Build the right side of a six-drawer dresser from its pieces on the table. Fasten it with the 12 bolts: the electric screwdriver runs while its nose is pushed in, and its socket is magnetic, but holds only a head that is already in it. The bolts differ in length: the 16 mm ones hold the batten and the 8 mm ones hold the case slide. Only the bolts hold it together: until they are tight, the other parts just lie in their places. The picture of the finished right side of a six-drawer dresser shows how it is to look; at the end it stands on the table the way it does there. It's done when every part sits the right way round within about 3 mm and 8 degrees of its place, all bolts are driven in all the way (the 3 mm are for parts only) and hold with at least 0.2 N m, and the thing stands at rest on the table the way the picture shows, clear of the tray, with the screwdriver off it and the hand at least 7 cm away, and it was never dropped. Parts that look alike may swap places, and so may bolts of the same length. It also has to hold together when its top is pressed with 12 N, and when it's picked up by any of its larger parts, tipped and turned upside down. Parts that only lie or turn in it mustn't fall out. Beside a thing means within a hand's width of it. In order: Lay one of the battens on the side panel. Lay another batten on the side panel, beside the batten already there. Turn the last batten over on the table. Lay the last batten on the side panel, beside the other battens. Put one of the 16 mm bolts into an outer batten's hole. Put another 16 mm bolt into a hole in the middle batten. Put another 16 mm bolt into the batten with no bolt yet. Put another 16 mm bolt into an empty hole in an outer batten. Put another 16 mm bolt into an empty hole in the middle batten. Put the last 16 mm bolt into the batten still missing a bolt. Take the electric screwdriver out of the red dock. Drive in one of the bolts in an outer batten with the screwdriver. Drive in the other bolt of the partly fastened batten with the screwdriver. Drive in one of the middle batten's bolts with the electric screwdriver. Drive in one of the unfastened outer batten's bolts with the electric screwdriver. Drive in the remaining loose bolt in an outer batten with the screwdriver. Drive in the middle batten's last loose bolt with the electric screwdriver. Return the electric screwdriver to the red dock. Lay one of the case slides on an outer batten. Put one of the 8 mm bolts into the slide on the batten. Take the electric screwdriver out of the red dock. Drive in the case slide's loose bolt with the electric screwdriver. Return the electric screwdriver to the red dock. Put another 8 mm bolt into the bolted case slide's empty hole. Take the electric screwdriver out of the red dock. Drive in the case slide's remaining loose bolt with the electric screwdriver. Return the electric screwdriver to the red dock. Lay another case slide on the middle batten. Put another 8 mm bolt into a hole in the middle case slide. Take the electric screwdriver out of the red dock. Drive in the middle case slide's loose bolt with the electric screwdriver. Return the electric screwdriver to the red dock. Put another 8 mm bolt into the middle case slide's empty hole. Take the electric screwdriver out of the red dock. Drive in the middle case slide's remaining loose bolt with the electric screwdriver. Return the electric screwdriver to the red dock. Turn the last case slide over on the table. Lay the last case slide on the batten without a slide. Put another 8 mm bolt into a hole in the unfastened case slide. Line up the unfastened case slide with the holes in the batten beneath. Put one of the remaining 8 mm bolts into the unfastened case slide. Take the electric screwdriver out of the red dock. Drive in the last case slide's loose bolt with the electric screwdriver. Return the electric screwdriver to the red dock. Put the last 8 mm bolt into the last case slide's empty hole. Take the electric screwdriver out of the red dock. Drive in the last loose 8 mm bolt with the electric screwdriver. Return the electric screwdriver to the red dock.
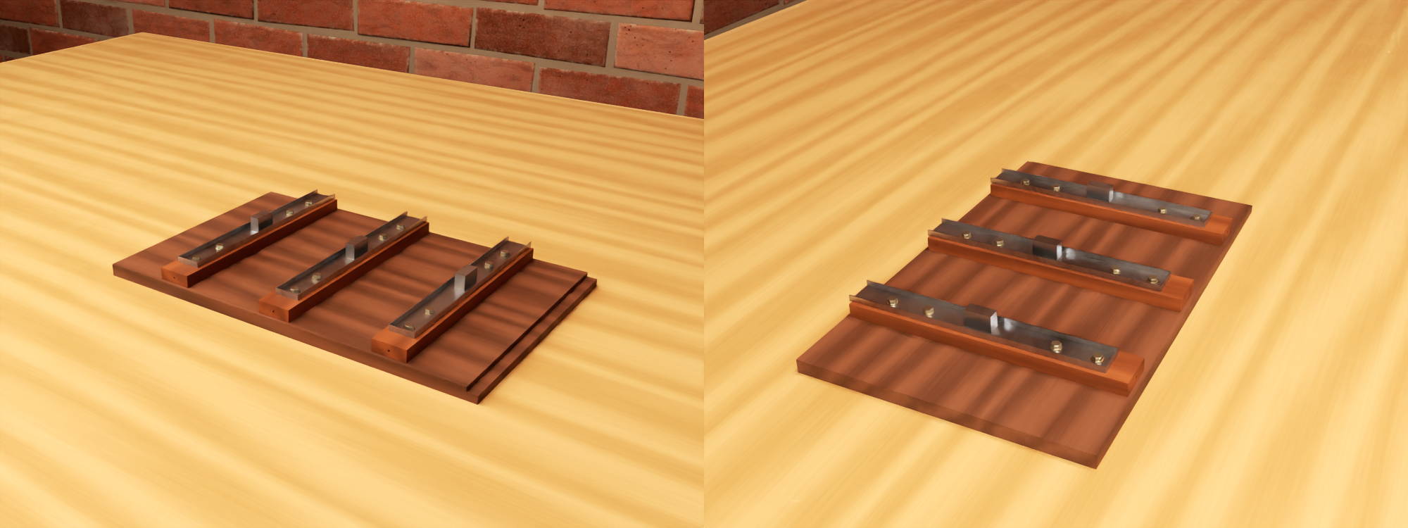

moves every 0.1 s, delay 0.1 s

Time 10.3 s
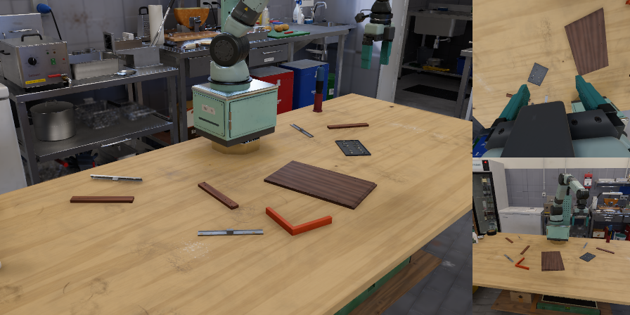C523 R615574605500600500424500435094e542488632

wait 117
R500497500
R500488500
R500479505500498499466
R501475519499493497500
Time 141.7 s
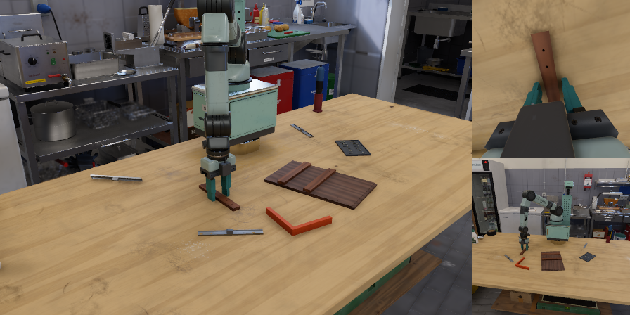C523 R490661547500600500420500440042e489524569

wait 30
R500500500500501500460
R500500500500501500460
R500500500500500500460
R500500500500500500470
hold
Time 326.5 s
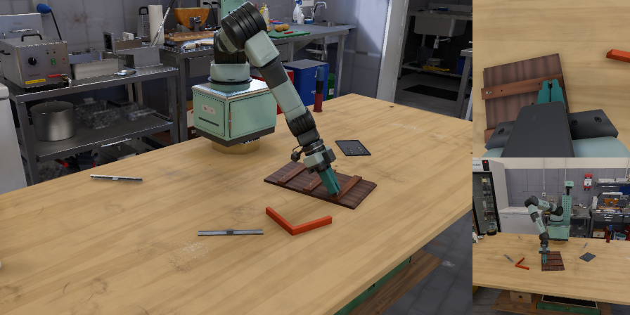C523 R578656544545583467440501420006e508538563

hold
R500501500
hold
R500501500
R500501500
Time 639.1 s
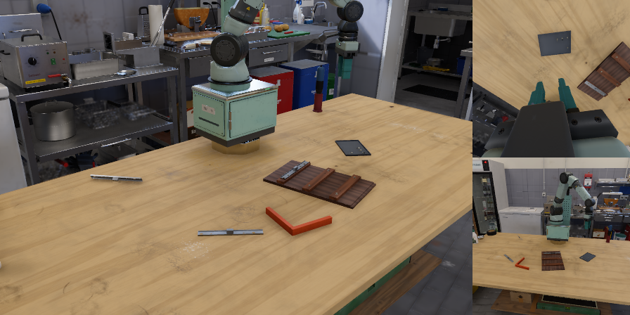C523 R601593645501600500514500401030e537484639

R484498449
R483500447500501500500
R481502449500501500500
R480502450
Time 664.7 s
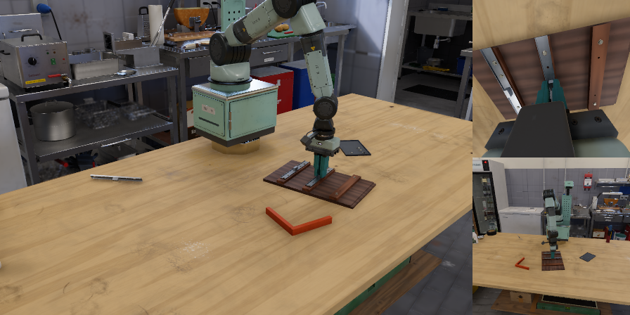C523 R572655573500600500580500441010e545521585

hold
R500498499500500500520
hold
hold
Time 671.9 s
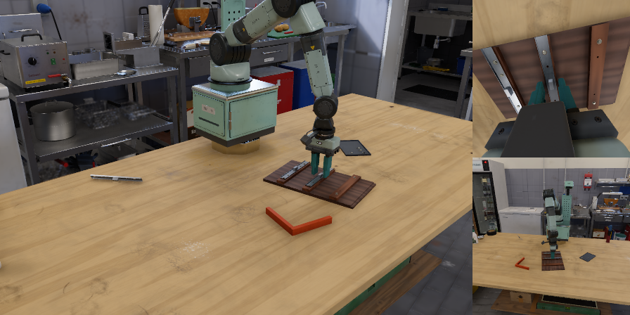C523 R572654573500600500581500441030e543519586

R508478511499489499500
R515481520499480499500
R520486526499475499500
R521493526499473499500
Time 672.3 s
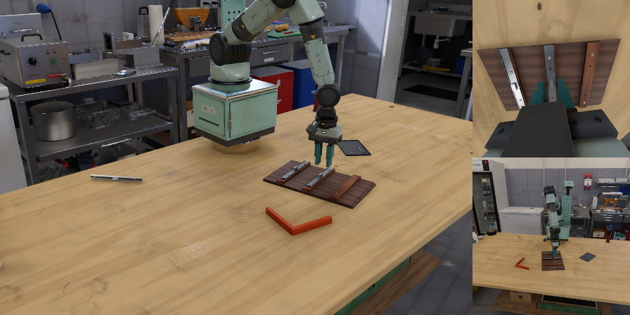C523 R576646579502600499591498459026e543512591

R522497526499472499500
R523498527499472499500
R523500527499472499500
R522501527499473499500
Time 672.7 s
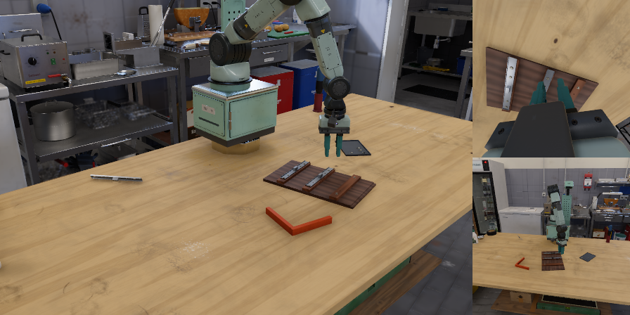C523 R586644591504600498600496501026e549512596

R522501527498473499500
R522501528498473499500
R523500528499473499500
R524500529499472499500
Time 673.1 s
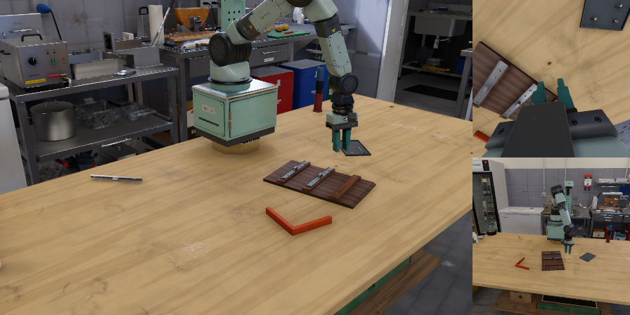C523 R595645603506600498591496541026e555514600

R525500529498472499500
R524499528498473499500
R524499529499474499500
R524500530499474498500
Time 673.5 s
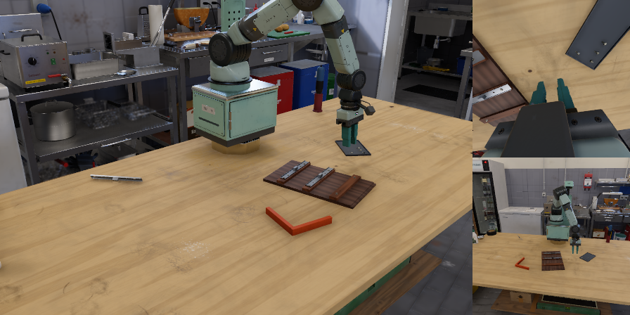C523 R606644615508600498567496574026e560517603

R524502532498473498500
R524504533498474499500
R524507535498474499500
R521510534498475499500
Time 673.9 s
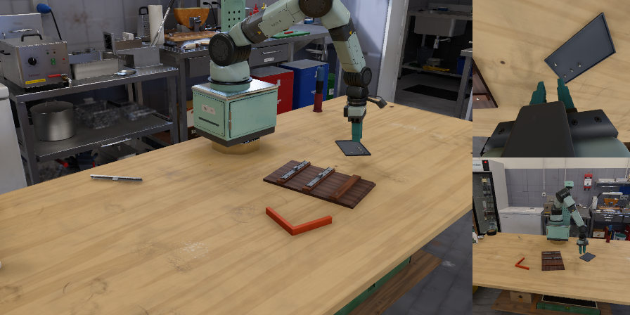C523 R617646630510599499532497595026e568523608

R519513531499479499500
R517515527499482498500
R511517519499487499500
R506517511499493499500
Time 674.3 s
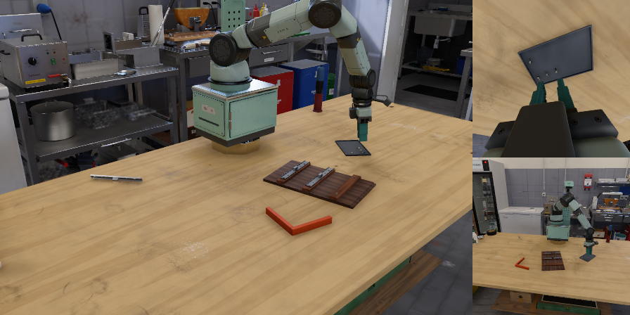C523 R624652643512599501501499600026e575532613

R502515505500497499500
R501511502
R500505500500500500500
hold
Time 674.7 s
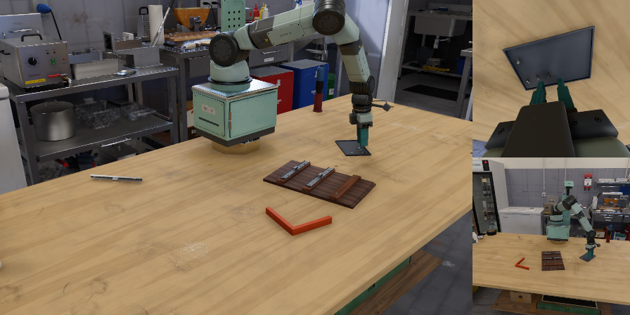C523 R625657645513599501497500600026e577535614

R500500499
hold
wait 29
R500500500500500500485
hold
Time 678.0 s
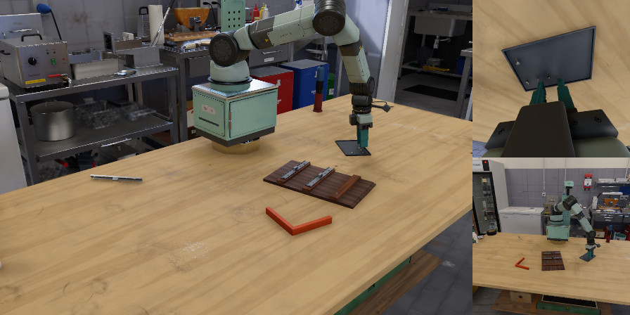C523 R625657644513599501497500600024e577535614

hold
hold
hold
R501503499500501500500
R501505498
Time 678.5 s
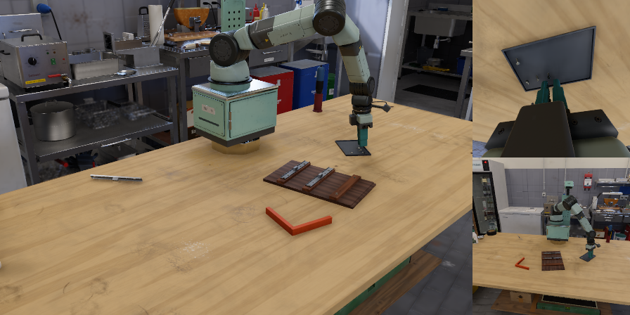C523 R626658644512599500498500600011e577535614

R500506499
R500506500
R500504500
hold
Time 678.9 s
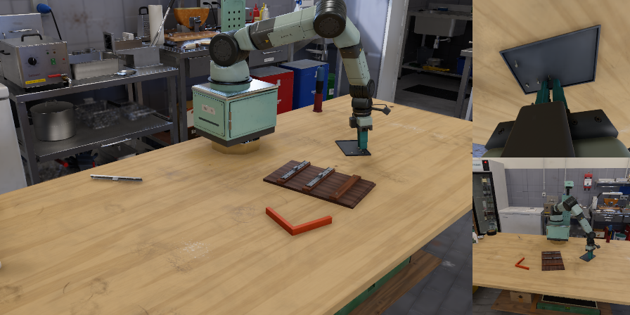C523 R625660644512599500498500600011e578537615

hold
hold
hold
hold
R500501500
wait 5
R500500499500501500496
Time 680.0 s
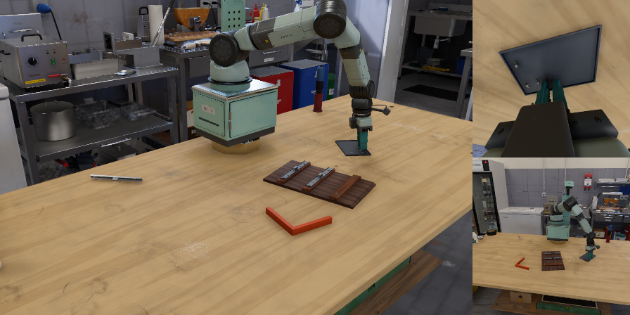C523 R626660644512599500498500600011e578537615

hold
R500500500500500500497
hold
hold
hold
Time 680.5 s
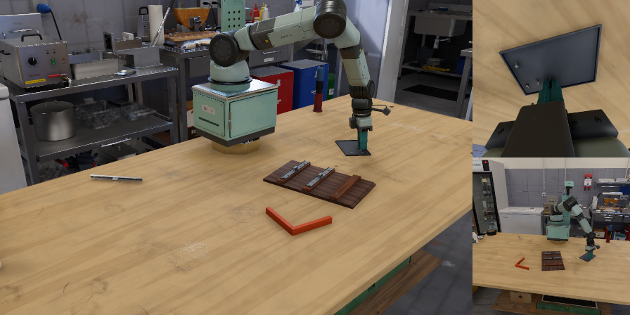C523 R626660644513599500498500600005e578537615

R500500500500500500504
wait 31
R500492499499501501500
R499481497499502501500
R495476489496509502500
R489477478492518503500
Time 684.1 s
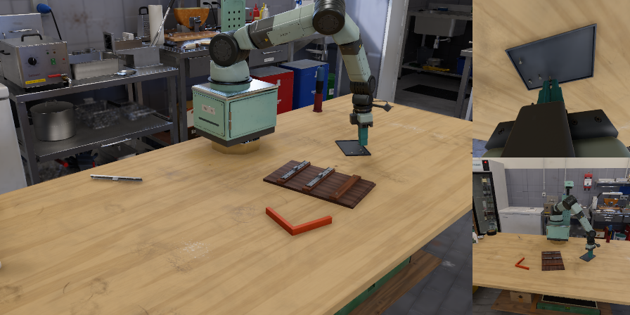C523 R625654641511599497505502600005e576532615

R484483472489524504500
R482490471487525504500
R481494471486527504500
R481497470486527503500
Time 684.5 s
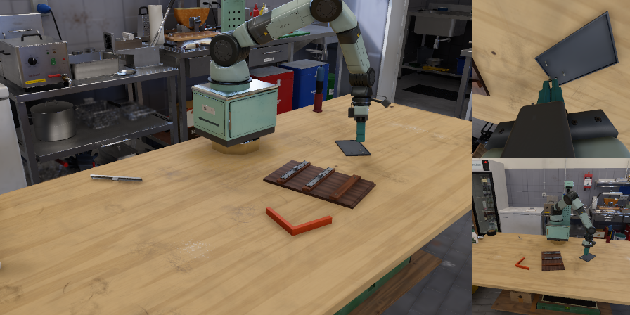C523 R618649631502598479536518592005e574525620

R480498472485526502500
R480499475484525501500
R480499475484526501500
R481499475484525500500
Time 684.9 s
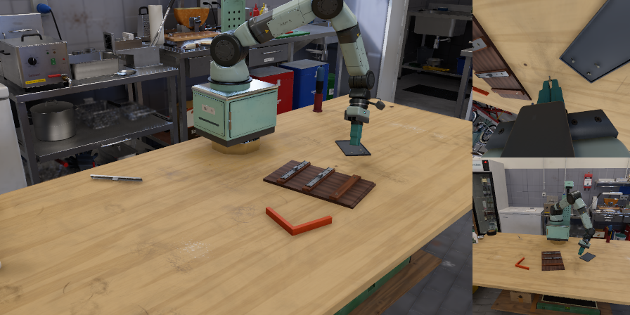C523 R609648617486590458570539560005e577525628

R481497475483525500500
R481495475482524499500
R481496476481523499500
R481497476480523499500
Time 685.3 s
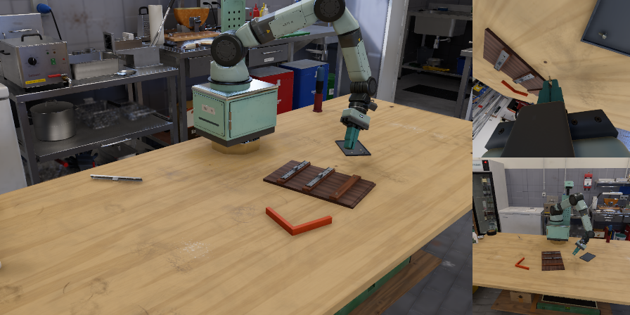C523 R600646606469577444586548519005e580529633

R480498477479523499500
R479498478479522498500
R480498478478521498500
R481497478477519498500
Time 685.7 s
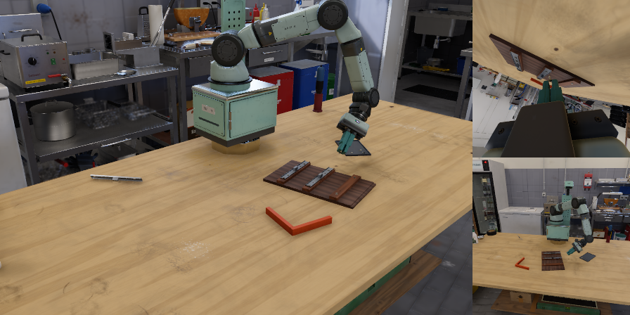C523 R592645596451559436586544474005e584538636

R481497478476519499500e508527501
R482497479476518499500
R482498480475517499500
R481499480474515499500
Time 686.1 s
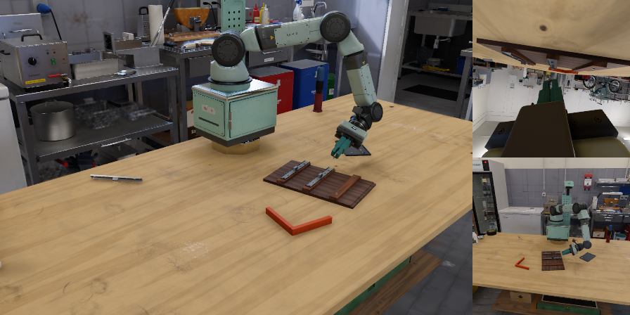C523 R583644587433536435574526438005e588550637

R483502483476512499500
R485504485479510500500
R489508489486507500500
R493512493491504500500
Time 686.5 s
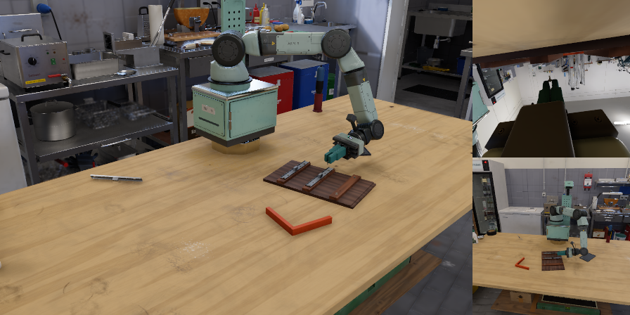C523 R577646580424517438564504423005e589564636

R497512497496502500500
R499511499
R500506500
hold
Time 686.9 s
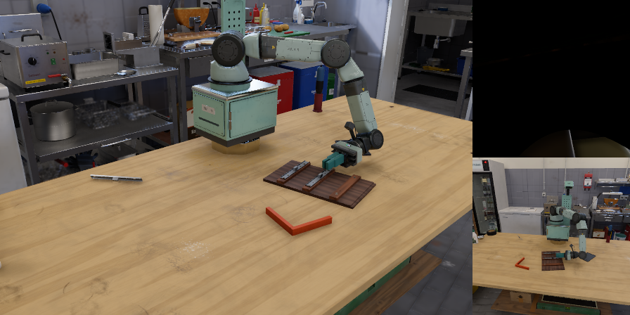C523 R576650579422514439562501422005e589570635

hold
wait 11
R500501500
R500502500
R500503500
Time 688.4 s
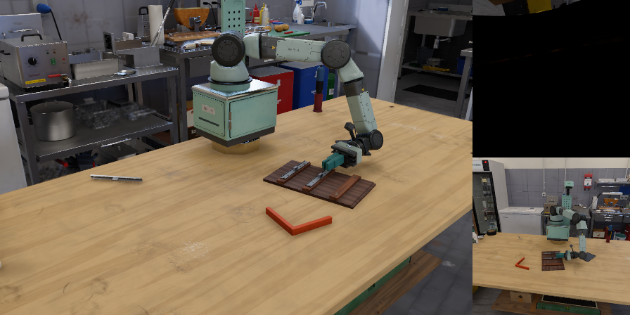C523 R576651580423515438562501422005e589570635

R500502500500500499500
R500501500
hold
R500501500
R500501500
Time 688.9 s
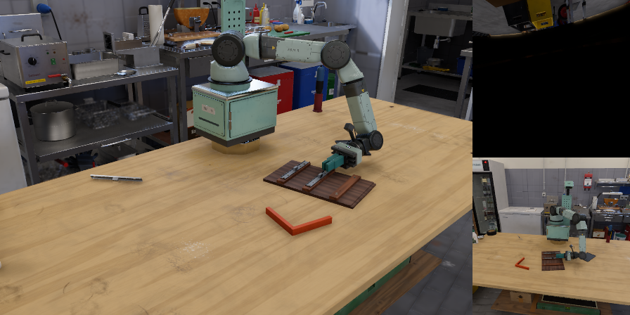C523 R576651579423515439562501422005e589570635

R500501500
hold
R500501500
hold
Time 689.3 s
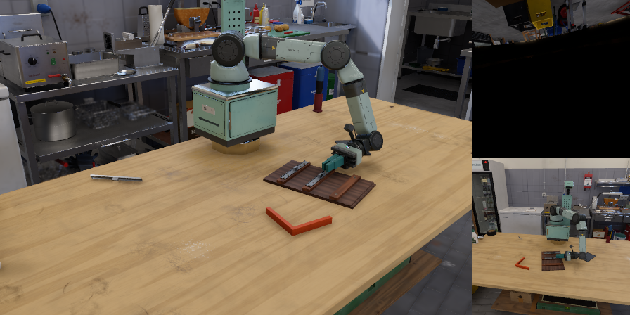C523 R576652579423515438562501422005e589571635

R500501500
hold
R500501500
hold
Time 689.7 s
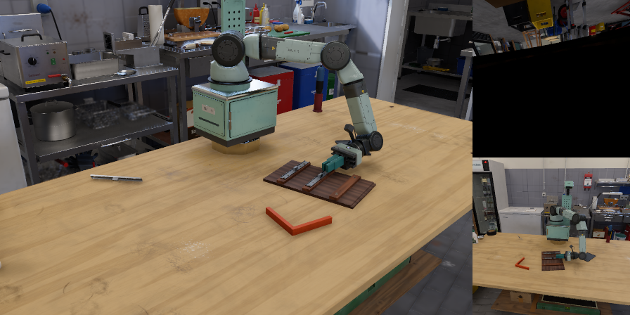C523 R576652579423515438562501422005e589571635

R500501500
hold
R500501500
hold
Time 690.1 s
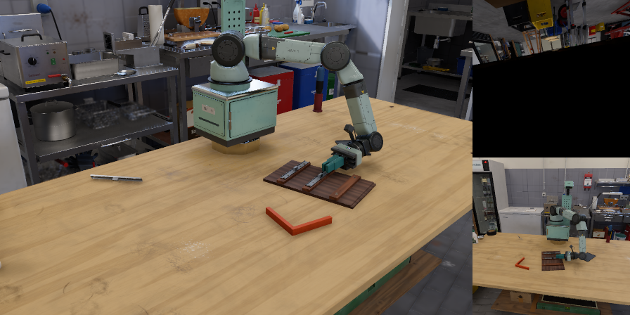C523 R576652579423515438562501422005e589571635

R500501500
hold
hold
hold
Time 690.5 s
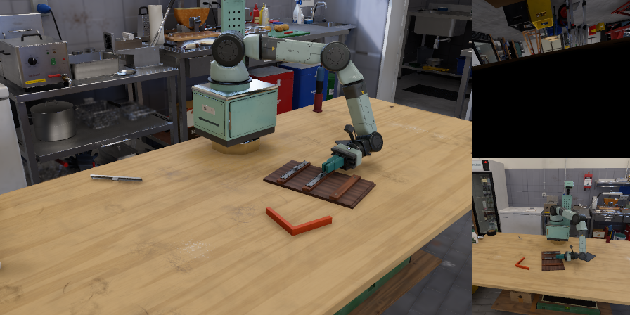C523 R576652579423515438562501422005e589572635

R500501500500500500500
hold
hold
hold
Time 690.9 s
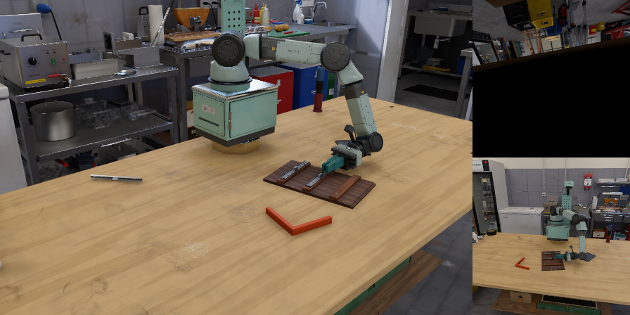C523 R576652579423515438562501422005e589572635

hold
hold
hold
hold
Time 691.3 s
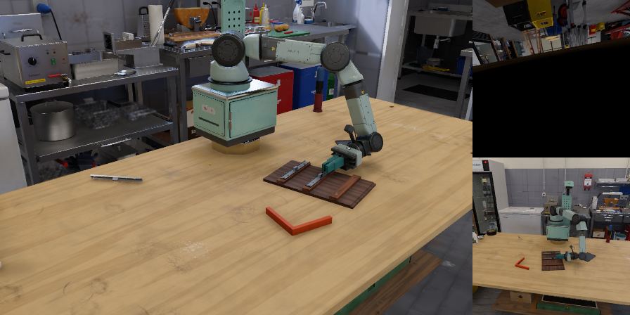C523 R576652579423515438562501422005e589572635

hold
hold
hold
hold
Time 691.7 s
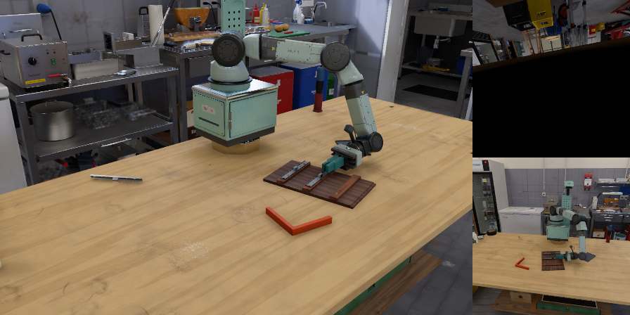C523 R576652579423515438562501422005e589572635

hold
R499501500501500499500
hold
hold
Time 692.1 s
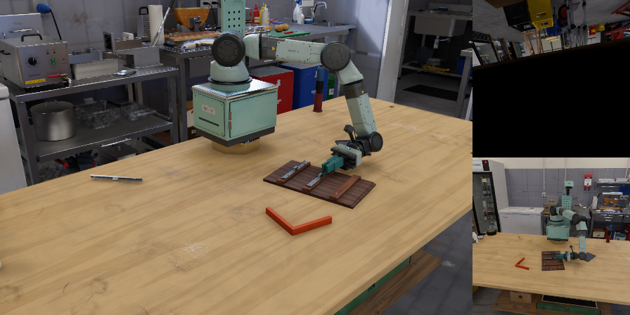C523 R576653579423516439562501422005e589571635

hold
hold
hold
hold
